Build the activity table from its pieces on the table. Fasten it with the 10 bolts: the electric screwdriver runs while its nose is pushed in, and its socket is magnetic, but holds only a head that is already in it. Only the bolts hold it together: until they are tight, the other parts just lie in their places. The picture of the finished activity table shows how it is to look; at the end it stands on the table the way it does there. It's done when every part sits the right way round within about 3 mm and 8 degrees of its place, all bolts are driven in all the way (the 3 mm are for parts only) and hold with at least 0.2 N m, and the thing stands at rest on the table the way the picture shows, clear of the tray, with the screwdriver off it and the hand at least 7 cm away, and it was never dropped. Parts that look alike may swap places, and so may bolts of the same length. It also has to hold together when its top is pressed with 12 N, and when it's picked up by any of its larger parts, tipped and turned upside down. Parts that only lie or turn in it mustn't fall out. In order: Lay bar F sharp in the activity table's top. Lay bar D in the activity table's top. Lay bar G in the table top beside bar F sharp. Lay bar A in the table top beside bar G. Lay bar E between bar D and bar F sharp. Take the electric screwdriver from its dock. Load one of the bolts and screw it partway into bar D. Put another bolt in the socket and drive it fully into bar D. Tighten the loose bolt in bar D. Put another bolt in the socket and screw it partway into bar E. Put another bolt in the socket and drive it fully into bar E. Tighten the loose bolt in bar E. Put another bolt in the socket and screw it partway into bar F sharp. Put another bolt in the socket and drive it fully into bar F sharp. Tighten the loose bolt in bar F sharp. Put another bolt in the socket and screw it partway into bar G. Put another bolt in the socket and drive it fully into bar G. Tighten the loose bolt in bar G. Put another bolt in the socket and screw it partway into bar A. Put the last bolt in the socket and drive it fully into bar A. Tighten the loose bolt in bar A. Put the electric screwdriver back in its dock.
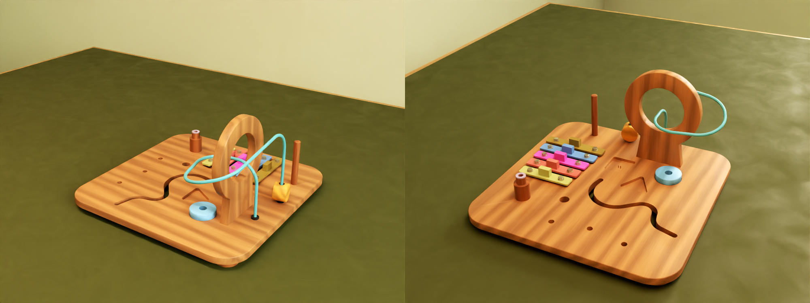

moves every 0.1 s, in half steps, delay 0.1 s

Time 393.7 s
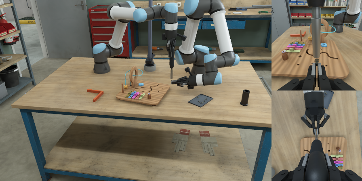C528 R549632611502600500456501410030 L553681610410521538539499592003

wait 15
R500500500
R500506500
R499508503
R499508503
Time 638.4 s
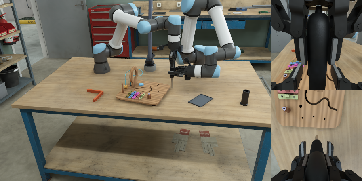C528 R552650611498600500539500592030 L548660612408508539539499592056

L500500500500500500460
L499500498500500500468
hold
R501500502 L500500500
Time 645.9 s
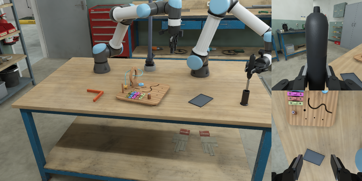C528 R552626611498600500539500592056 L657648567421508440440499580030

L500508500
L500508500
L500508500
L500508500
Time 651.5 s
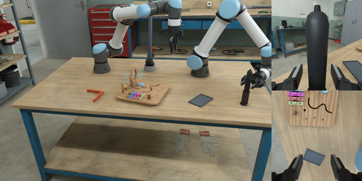C528 R552626611498600500539500592056 L657672567421508440440499580057

L515500512
L529500521
L541500532
L545494535
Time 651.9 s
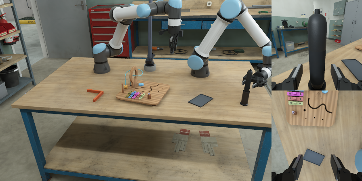C528 R552626611498600500539500592056 L663672572421509440439499580057

L539482531
L526476518
L512478509
L503488501
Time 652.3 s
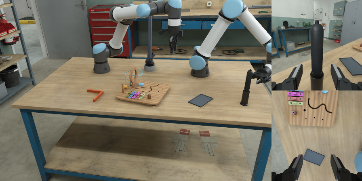C528 R552626611498600500539500592056 L668668576421509440439499580057

L500496500
hold
L500500500
hold
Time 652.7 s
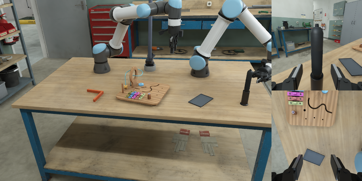C528 R552626611498600500539500592056 L669667576421508440440499580057

hold
hold
hold
hold
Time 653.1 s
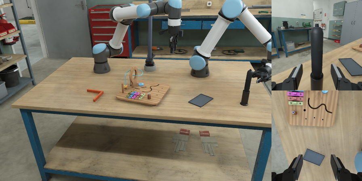C528 R552626611498600500539500592056 L669667576421508440440499580057

done
